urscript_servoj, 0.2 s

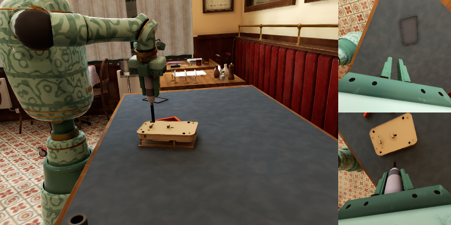R joints 86 68 -86 110 123 -92 -3, 433 -299 255, 1 26 -97, 94 -33 -8, 33. L joints 43 76 -36 116 123 -121 5, 382 408 263, 0 1 -100, 94 34 0, 16. Torso joints 375. Base. Camera 474 -1170 465, 2 95 -31, 100 -4 -6
servoj([1.4980, 1.1884, -1.4935, 1.9129, 2.1518, -1.5991, -0.0477]) # right
rq_move(179) # right
servoj([0.7553, 1.3294, -0.6204, 2.0187, 2.1486, -2.1158, 0.0869]) # left
rq_move(218) # left
set_torso([0.375])
set_base([0.000, 0.000, 0.0000])

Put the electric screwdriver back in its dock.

servoj([1.5376, 1.2538, -1.4865, 1.8577, 2.1945, -1.7360, -0.0935]) # right
rq_move(201) # right
servoj([0.7539, 1.3309, -0.6199, 2.0201, 2.1477, -2.1142, 0.0863]) # left
